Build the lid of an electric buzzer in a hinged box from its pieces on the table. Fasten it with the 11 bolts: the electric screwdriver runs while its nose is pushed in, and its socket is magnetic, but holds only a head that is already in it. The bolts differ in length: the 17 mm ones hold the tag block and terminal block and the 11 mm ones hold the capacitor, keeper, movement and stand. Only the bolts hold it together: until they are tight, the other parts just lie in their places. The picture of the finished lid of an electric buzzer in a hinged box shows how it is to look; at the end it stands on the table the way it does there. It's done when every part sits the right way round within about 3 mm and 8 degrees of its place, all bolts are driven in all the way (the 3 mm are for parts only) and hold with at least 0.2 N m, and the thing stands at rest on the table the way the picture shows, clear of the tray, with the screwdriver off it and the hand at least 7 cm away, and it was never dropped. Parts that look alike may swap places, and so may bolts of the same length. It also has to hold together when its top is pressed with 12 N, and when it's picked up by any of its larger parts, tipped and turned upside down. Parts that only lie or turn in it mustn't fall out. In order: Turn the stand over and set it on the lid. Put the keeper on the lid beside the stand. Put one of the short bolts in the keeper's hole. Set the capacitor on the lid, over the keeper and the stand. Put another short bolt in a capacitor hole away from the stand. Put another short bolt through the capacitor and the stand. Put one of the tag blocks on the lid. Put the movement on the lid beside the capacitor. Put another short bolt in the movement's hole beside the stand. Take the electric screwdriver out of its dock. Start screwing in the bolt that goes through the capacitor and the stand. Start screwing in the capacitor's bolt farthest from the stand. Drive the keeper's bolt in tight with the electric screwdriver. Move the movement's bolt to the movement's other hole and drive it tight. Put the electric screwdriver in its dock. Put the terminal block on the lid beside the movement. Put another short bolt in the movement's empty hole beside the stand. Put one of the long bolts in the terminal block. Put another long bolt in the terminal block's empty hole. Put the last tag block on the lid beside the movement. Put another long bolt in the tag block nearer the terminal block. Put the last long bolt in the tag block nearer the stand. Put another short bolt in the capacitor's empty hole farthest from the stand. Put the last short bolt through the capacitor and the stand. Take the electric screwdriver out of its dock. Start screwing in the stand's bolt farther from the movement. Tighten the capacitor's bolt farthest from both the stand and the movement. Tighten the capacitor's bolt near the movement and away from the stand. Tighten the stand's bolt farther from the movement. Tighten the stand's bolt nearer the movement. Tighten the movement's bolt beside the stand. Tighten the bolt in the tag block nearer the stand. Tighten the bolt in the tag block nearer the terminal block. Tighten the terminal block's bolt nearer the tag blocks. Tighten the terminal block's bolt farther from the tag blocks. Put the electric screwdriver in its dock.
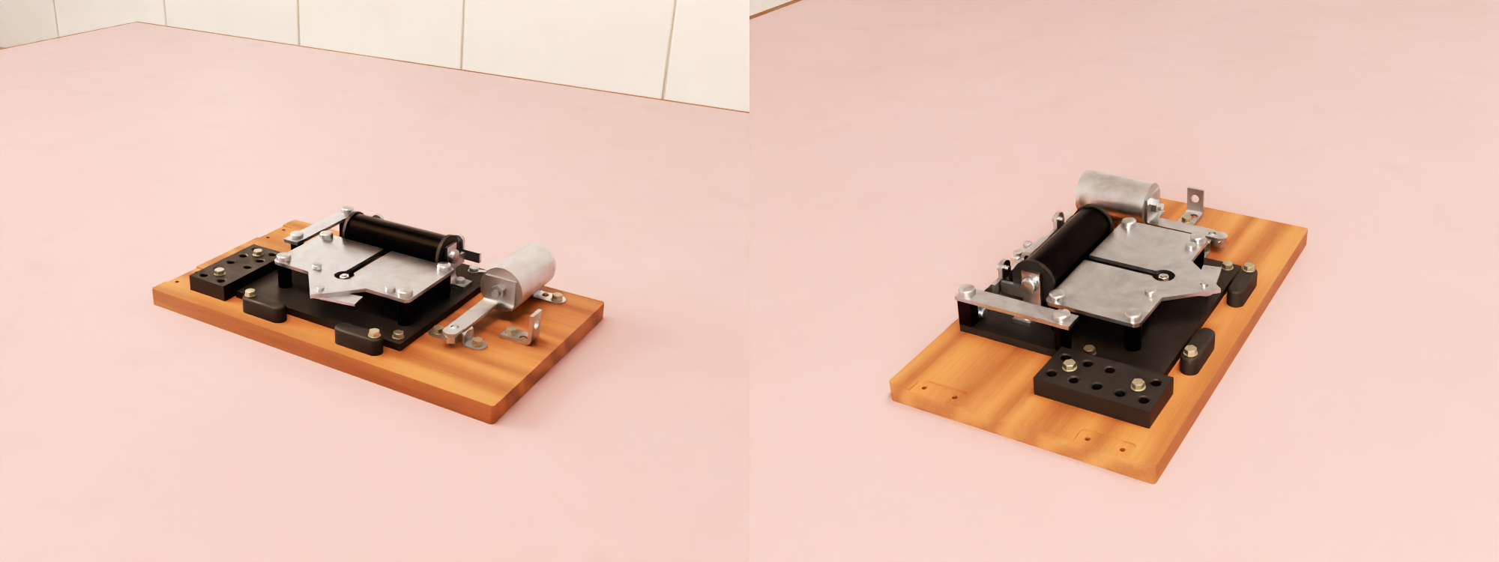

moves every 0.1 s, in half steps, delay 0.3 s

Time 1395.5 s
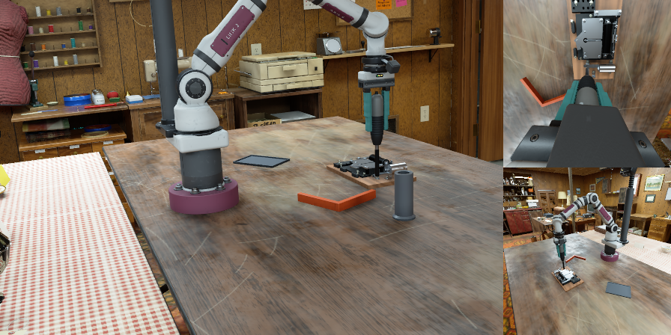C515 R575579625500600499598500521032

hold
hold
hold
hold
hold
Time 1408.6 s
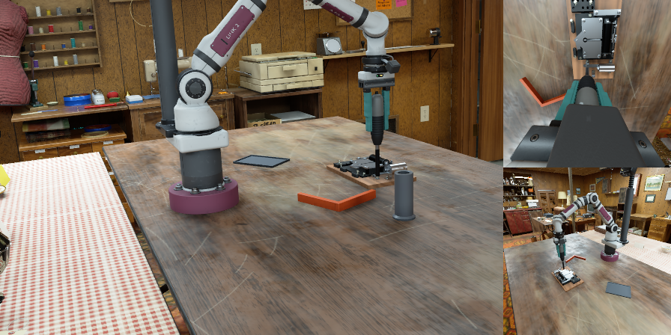C515 R575579625501600500598500521032

hold
R503498500
hold
hold
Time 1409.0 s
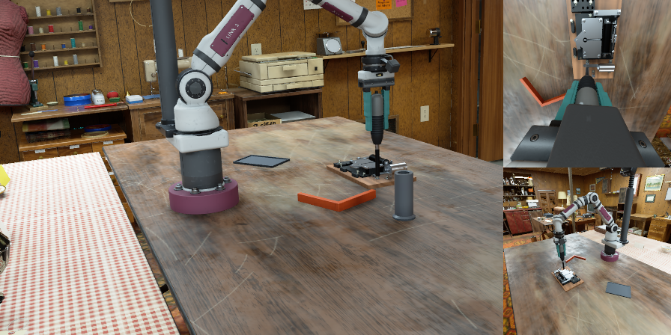C515 R575579625501600499598499521032

R500498500
hold
hold
hold
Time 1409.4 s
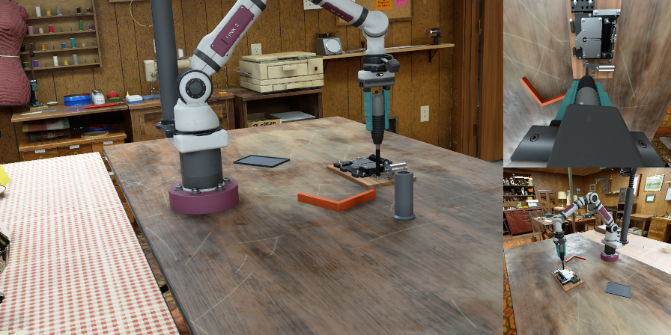C515 R575578625501600499598499522032

hold
hold
hold
hold
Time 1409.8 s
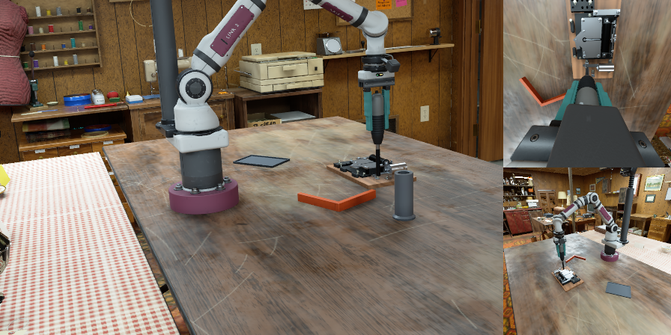C515 R575578625501600499598499522032

hold
hold
hold
hold
hold
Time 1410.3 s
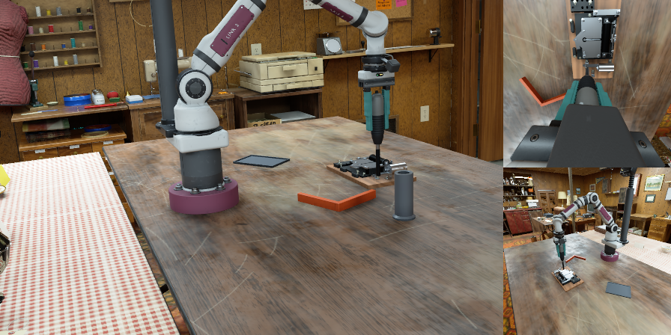C515 R575578625501600499598499521032

hold
hold
hold
hold
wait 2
